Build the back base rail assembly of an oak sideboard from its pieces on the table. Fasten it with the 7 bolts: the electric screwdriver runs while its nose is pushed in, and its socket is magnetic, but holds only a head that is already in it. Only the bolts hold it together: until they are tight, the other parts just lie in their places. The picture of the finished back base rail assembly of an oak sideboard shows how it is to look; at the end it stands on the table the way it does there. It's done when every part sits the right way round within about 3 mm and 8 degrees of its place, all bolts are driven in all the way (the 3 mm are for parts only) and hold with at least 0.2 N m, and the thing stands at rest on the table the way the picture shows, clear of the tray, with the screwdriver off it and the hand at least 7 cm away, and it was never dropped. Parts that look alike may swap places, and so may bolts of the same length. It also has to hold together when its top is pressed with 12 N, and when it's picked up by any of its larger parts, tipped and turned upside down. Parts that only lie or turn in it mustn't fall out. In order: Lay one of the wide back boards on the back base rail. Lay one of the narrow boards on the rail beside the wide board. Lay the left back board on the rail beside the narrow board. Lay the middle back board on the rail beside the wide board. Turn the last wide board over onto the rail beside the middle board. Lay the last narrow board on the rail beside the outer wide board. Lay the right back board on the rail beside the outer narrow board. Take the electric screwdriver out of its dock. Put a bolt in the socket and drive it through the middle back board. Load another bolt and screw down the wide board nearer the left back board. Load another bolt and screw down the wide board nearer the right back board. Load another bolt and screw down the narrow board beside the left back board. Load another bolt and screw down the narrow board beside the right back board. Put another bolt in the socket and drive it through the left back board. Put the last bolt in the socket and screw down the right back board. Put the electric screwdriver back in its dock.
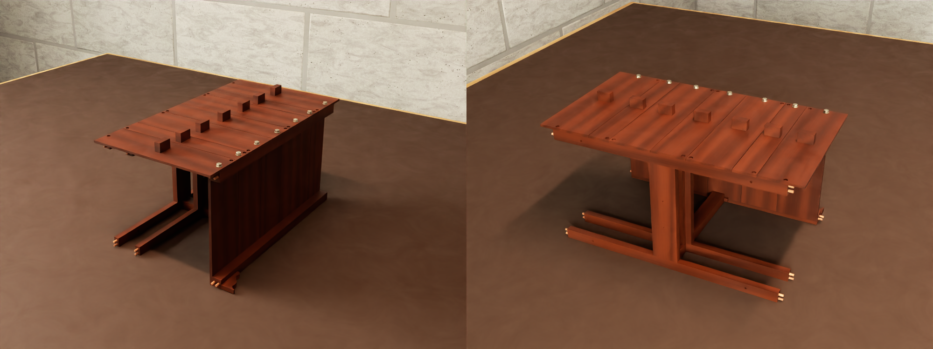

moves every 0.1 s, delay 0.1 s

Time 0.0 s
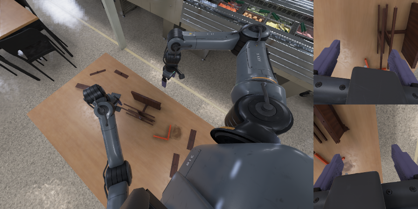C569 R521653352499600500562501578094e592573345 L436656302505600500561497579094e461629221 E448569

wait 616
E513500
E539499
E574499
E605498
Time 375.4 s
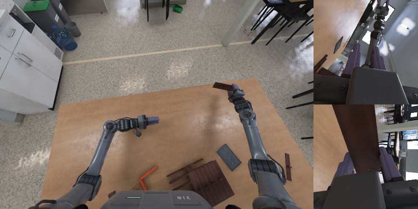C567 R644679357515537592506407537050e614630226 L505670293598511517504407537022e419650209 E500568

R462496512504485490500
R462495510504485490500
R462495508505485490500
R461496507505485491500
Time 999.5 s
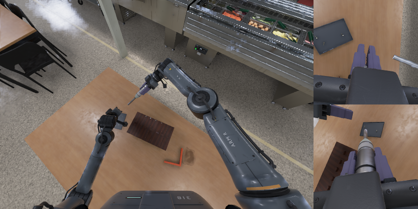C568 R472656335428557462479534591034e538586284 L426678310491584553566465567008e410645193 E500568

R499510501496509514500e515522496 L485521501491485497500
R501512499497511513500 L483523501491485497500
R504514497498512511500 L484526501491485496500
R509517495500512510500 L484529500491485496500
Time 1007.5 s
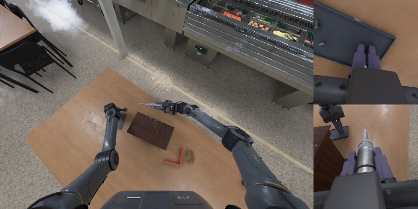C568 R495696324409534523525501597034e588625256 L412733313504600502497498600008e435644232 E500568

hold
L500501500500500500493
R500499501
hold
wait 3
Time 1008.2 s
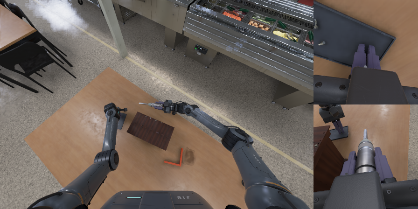C568 R495696324409534523525501597034e588625256 L412733313504600503497497600002e435644232 E500568

hold
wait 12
L500499500
L500495500
L500490500
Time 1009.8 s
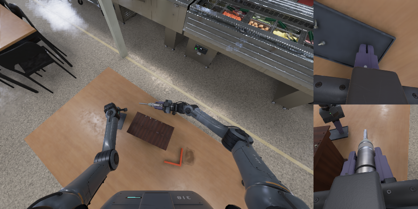C568 R495696324409534523525501597034e588625256 L412733313504600502497498600002e435645232 E500568

L503483502
L508479506500502499500
L514480513500504497500
L520483519500504496500
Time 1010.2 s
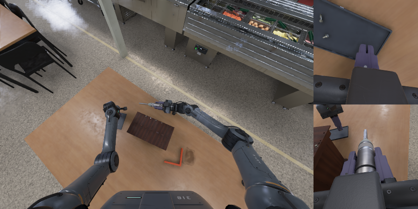C569 R495696324409534523525501597034e588625256 L414726314505600503498497600002e435645230 E500568

L526486525499506496500
L531490528500507496500
L532492529500508496500
L532494528500508496500
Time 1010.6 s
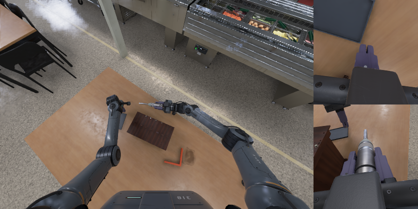C569 R495696324409534523525501597034e588625256 L427720326512599501508498600002e438640242 E500568

L531493527500507496500
L530493525500507497500
L528492519500506498500
L527492513500505498500
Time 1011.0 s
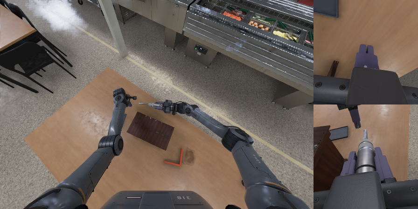C568 R495696324409534523525501597034e588625256 L439717336516599499518498598002e441635251 E500568

L523493506500503498500
L516495501
L508497499500501500500
L503499500
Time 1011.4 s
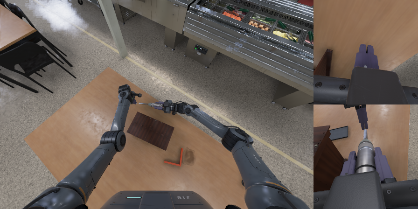C568 R495696324409534523525501597034e588625256 L449714339518598499523497597002e445632254 E500568

hold
hold
hold
hold
hold
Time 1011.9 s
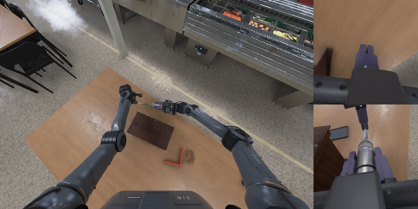C568 R495696324409534523525501597034e588625256 L449714339518598498524497597002e445632255 E500568

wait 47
R498500501
R495501501
R492502501501500501500
R491503502
R492503502
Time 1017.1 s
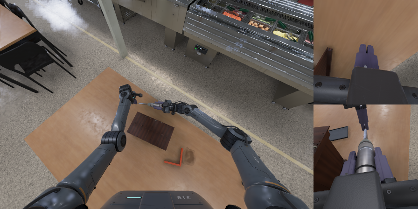C568 R492697325409533523525500597034e585626256 L449714339518598498524497597002e445632255 E500568

R494502502 L500499500
R497501502
R498499501
R498499501
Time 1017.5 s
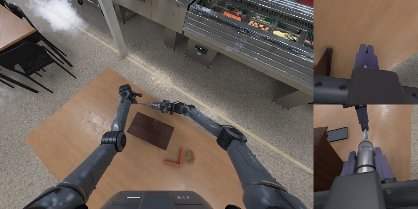C568 R490698325409533524525500597034e583626257 L449714339518598498524497597002e445632254 E500568

R498500500
R498500500
R498500500
hold
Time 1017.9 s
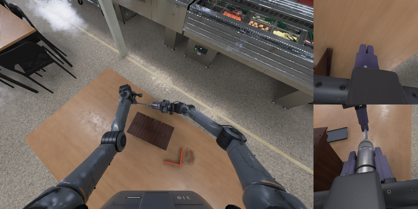C568 R490698325409533524525500597034e582627257 L449714339518598499524497597002e445632254 E500568

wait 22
R498500500
hold
R498501499
hold
hold
hold
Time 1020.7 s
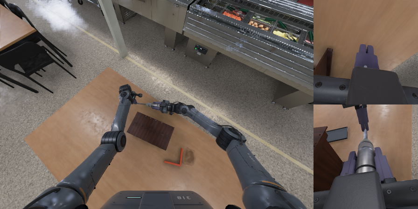C568 R489698325409533524525500597034e582627257 L449714339518598498524497597002e445632254 E500568

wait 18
R497500500
R496501501
R494501501
R494501502
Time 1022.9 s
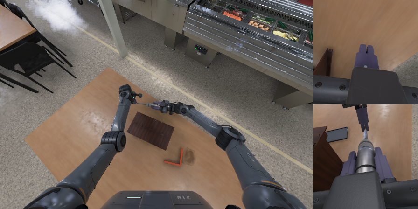C568 R489699325408533524525500597034e581627257 L449714339518598499524497597002e444632254 E500568

R494501501 L503499500500500499500
R496500500
R499499499
R501499499
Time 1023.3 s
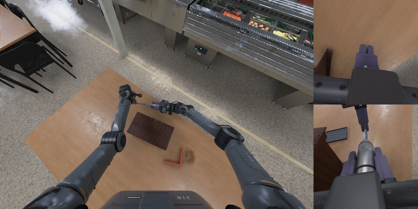C568 R488699325409533524525500597034e581627257 L448714339517598499523497597002e444632254 E500568

R501498499 L503499500
R500498499
hold
hold
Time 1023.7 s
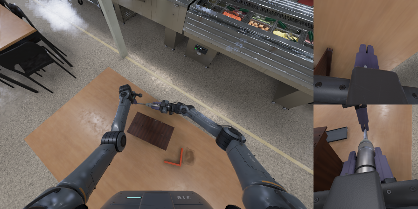C568 R489698325409533524525500597034e582627257 L449714339518598499524497597002e445632254 E500568

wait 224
L501500500500500500514
L501500500500500500507
hold
hold
hold
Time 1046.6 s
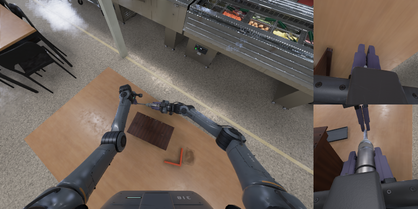C568 R489698325409533523525500597034e582627257 L449714339518598499524497597007e445632254 E500568

hold
R500499500 L500499500
R502498500 L498495501
R506497499 L496492502
R511496498 L495489502
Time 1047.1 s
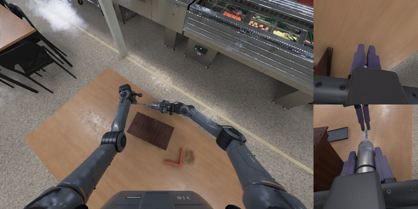C569 R490698324409533524525500597034e583627256 L448712340518598499524497597008e444632254 E500568

R513494498 L496489501
R512495498
R507496498 L499498500
R503498499 L500497499501502500500
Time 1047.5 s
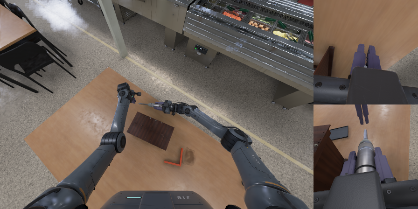C568 R495696324409533524525500597034e587626255 L447709340518598499524497597008e444633253 E500568

L501494497502504501500
L504489493504508503500
L507484490506511504500
L510481488507513504500
